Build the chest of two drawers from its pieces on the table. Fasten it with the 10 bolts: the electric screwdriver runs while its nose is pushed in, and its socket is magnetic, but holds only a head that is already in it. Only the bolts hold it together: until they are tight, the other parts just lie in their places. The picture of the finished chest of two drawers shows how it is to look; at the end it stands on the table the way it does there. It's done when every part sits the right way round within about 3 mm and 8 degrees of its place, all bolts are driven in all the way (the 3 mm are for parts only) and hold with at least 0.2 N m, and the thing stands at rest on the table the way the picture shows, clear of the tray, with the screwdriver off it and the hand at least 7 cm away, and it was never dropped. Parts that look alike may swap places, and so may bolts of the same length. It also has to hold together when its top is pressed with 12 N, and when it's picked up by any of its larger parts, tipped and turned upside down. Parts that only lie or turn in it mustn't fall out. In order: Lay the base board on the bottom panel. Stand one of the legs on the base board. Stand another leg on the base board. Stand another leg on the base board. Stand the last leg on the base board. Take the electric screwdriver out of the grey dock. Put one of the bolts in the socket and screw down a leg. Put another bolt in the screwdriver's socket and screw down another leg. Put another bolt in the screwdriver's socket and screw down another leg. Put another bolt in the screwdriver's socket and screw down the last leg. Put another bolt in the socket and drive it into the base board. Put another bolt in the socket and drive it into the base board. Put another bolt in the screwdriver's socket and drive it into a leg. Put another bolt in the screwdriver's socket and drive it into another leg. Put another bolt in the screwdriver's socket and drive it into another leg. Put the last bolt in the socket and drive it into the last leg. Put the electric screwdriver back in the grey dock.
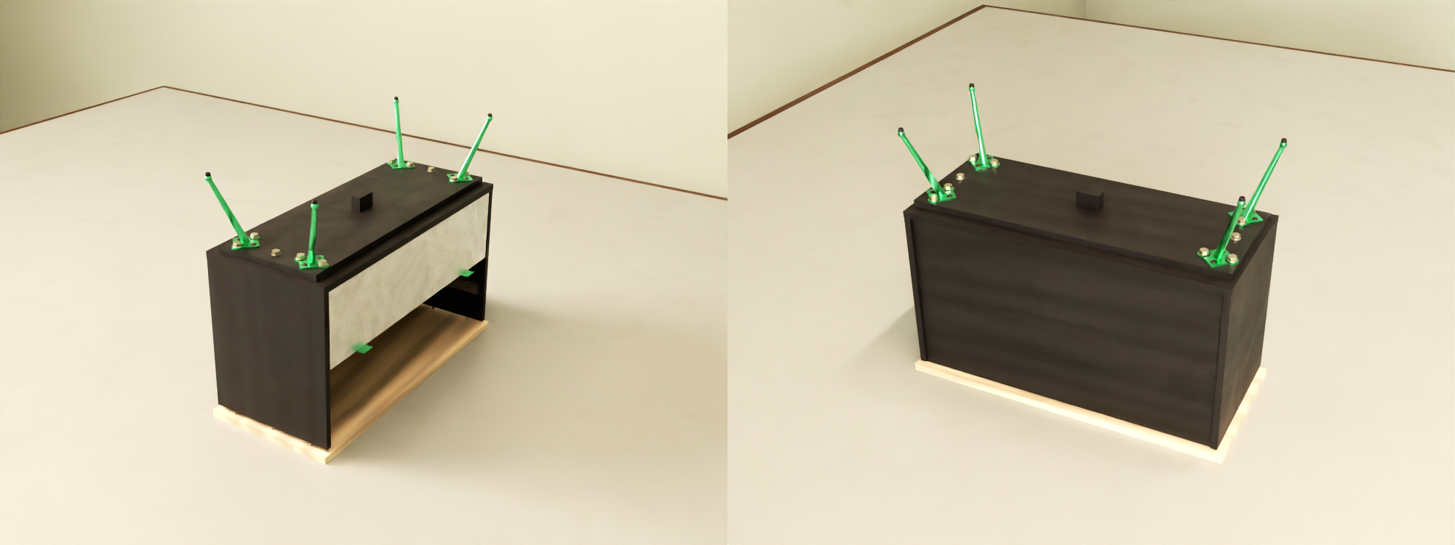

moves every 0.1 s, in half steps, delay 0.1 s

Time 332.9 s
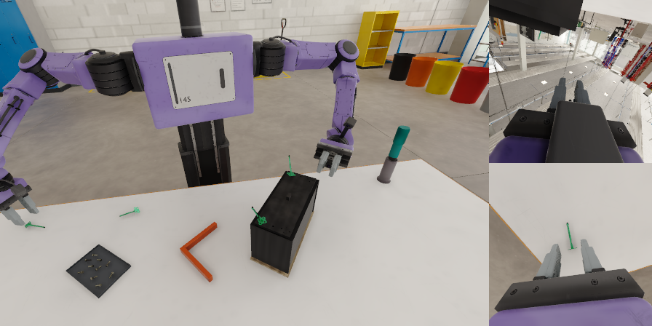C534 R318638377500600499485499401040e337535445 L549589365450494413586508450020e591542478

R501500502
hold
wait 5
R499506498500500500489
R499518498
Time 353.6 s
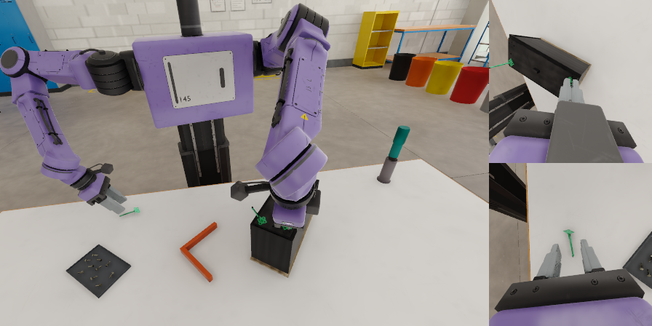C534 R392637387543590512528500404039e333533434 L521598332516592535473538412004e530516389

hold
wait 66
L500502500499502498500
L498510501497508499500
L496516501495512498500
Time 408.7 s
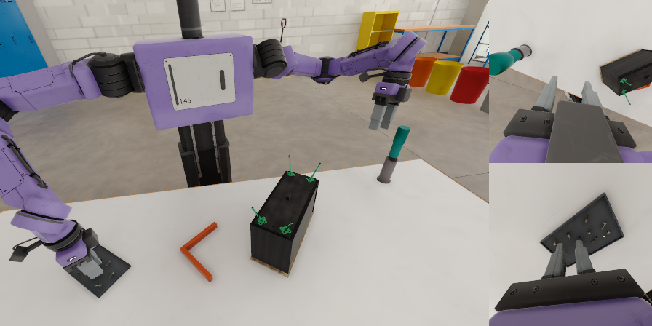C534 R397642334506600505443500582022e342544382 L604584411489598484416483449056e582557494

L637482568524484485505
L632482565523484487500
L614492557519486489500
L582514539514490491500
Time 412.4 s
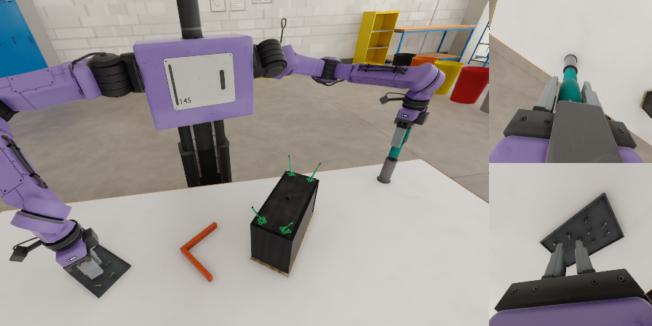C534 R397642334506600505443500582022e342544382 L634607424501600501421501438048e583556491

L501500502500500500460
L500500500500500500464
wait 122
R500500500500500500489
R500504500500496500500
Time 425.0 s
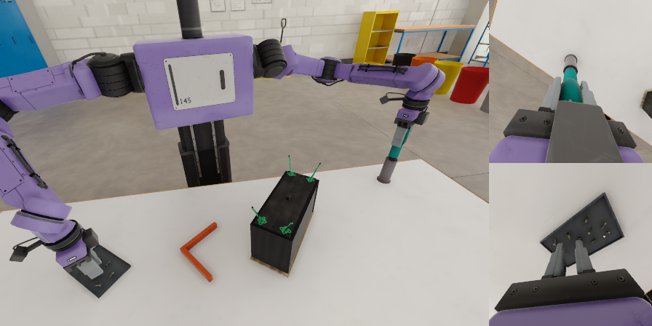C534 R397642334506600505443500582022e342544382 L634607424501600501421501438037e583556491

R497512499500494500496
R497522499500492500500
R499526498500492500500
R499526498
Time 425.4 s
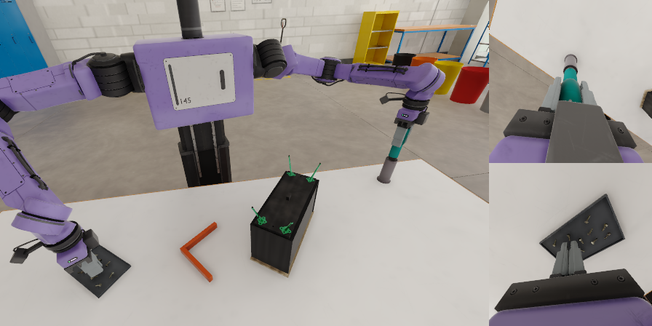C534 R396643334506600505441500581005e342544381 L634607424501600501421501438037e583556491

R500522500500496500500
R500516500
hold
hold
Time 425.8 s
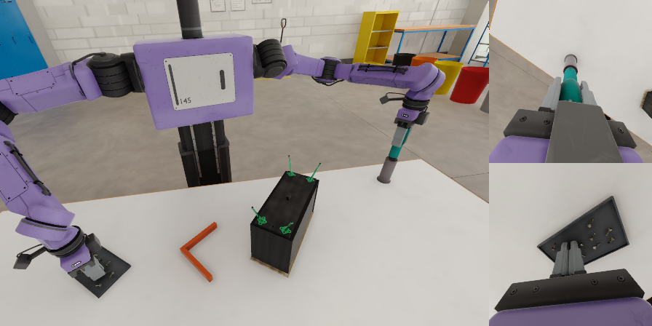C534 R397646333506600505439500579005e343545379 L634607424501600501421501438037e583556491

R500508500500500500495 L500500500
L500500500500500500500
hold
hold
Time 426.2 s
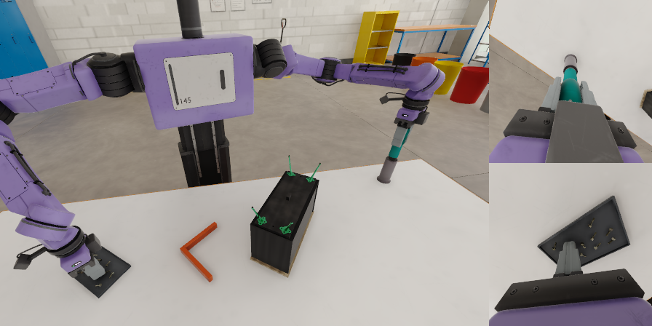C534 R397646333506600505439500579000e343545379 L634607425500600501421501438037e583556491

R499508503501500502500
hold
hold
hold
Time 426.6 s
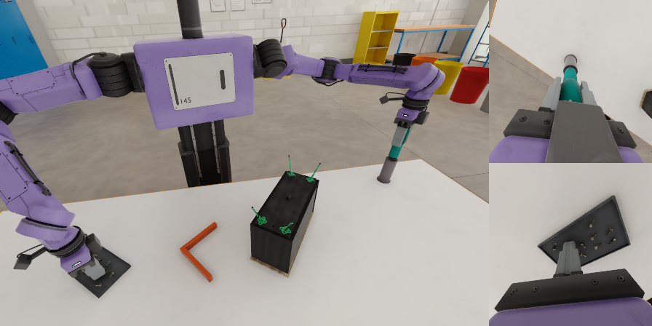C534 R397646333506600505439500579000e343545379 L634607425500600500421501438037e583557491

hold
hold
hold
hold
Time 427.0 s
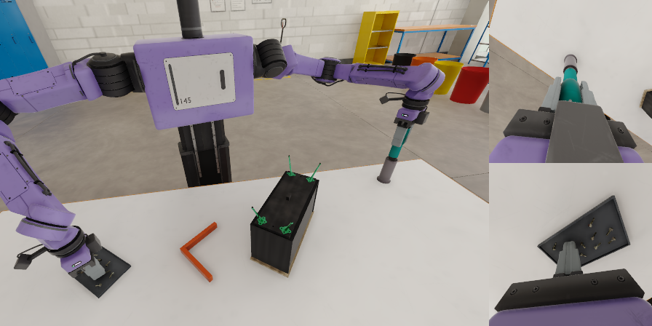C534 R397646333506600505439500579000e343545379 L634607425500600500421500438037e583557491

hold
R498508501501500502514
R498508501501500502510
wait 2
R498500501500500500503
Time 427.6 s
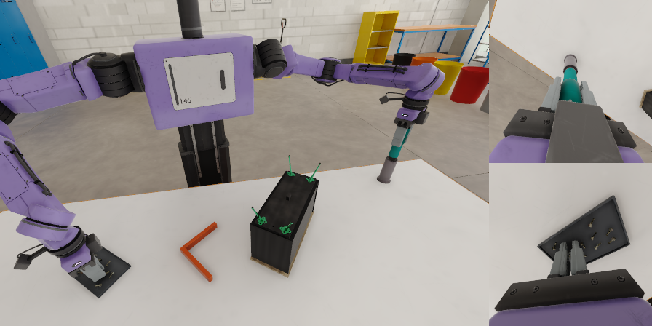C534 R397646333506600505439500579010e343545379 L634607425500600500421500438037e583557491

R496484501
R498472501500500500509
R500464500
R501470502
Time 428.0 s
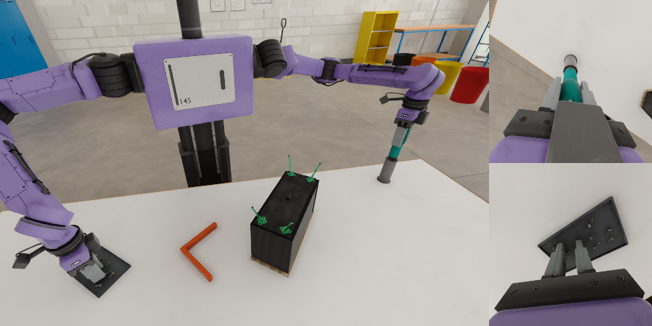C534 R396645333506600505439500579022e343545380 L634607425501600501421501438037e583557491

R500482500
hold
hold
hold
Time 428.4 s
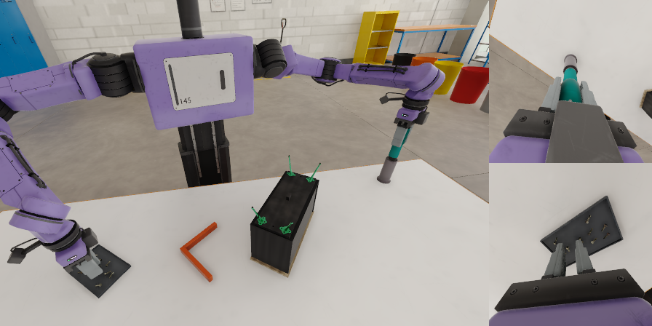C534 R397641333506600505439500579022e342544382 L634607425500600501421501438037e583557491

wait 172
R505494502500498500500
R513486508500490500500
R526478514500482500500
R537476519500476500500
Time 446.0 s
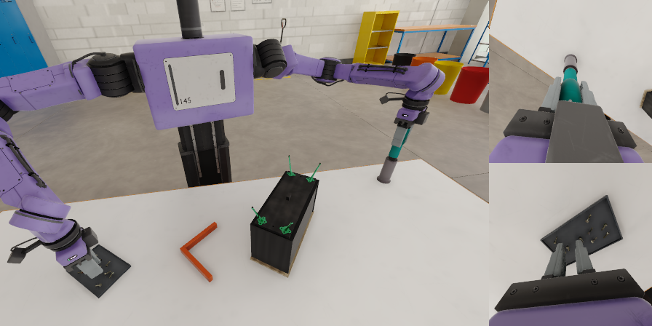C534 R397641334506600505438500578022e342544382 L634607425501600501421501438037e583557491

R537486519500476500500
R528506513e509510488
R515520507
R505520502
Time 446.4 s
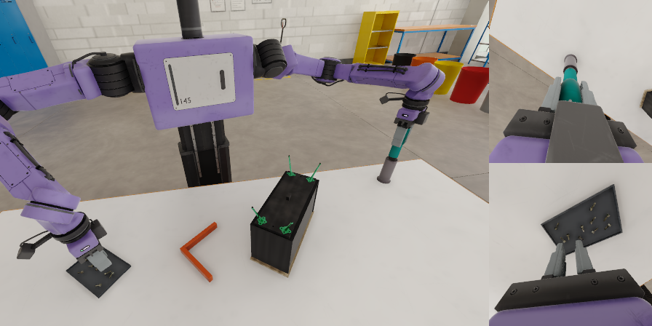C534 R402638336505600506429500570022e342544380 L634607425500600501421501438037e583557491

hold
hold
hold
hold
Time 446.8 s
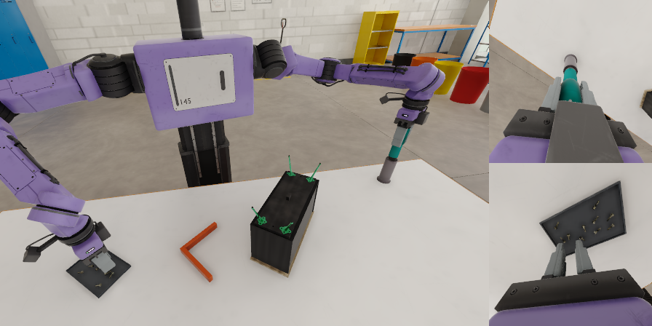C534 R403641336505600506428500569022e343545380 L634607425500600501421501438037e583557491

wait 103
R500502500500500500490
R502508499
R501518497500504500489
R501526497
